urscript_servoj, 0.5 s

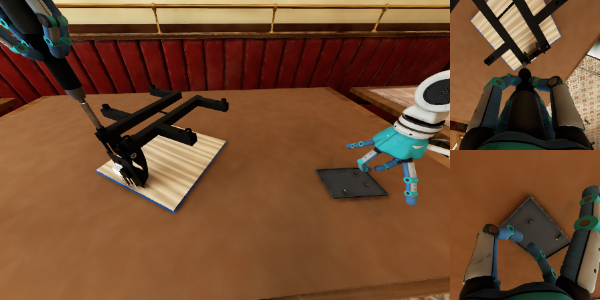R joints 85 43 -128 75 -65 38 109, 495 -311 808, -1 1 -100, -28 96 1, 15, tips 0 -14 112, 96 0 108, 0 14 111, -92 0 112. L joints 73 89 -67 122 -80 83 -46, 377 354 1077, 2 -3 -100, -9 -100 3, 22, tips 0 17 122, 18 0 123, 0 -18 122, -18 0 123. Torso joints 517. Base. Head 12 42. Camera 158 17 1118, 73 16 -67, 21 -98 0
servoj([1.4834, 0.7489, -2.2371, 1.3168, -1.1345, 0.6586, 1.9062]) # right
rq_move(225) # right
set_thumb([0.000, -0.014, 0.112]) # right
set_index([0.096, 0.000, 0.108]) # right
set_middle([0.000, 0.014, 0.111]) # right
set_ring([-0.092, 0.000, 0.112]) # right
servoj([1.2738, 1.5492, -1.1664, 2.1233, -1.3898, 1.4505, -0.7959]) # left
rq_move(211) # left
set_thumb([0.000, 0.017, 0.122]) # left
set_index([0.018, 0.000, 0.123]) # left
set_middle([0.000, -0.018, 0.122]) # left
set_ring([-0.018, 0.000, 0.123]) # left
set_torso([0.517])
set_base([0.000, 0.000, 0.0000])
set_head([0.2107, 0.7329])

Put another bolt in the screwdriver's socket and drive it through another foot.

servoj([1.4831, 0.7480, -2.2363, 1.3150, -1.1333, 0.6603, 1.9052]) # right
set_middle([0.000, 0.013, 0.111]) # right
set_ring([-0.096, 0.000, 0.108]) # right
servoj([1.2665, 1.5477, -1.1719, 2.1230, -1.3956, 1.4449, -0.7972]) # left
rq_move(240) # left
set_thumb([-0.001, -0.013, 0.101]) # left
set_index([-0.023, -0.002, 0.087]) # left
set_middle([-0.002, 0.022, 0.089]) # left
set_ring([0.023, -0.002, 0.088]) # left
set_base([0.000, 0.000, 0.0001])
set_head([0.2129, 0.7317])
